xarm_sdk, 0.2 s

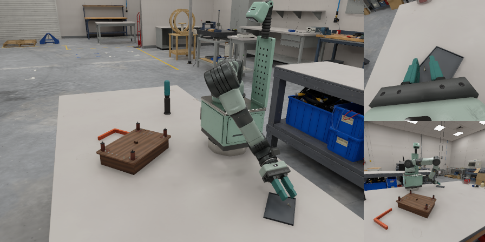R 27 477 46, 0 88 -47, 100 0 0, 28. Camera 673 1123 659, -33 -87 -37, -94 35 1
arm.set_servo_cartesian([26.8, 476.5, 46.4, -179.7, -62.0, 89.9])
arm.set_gripper_position(254)

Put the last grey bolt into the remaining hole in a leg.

arm.set_servo_cartesian([24.7, 477.2, 35.4, -179.9, -61.9, 90.0])
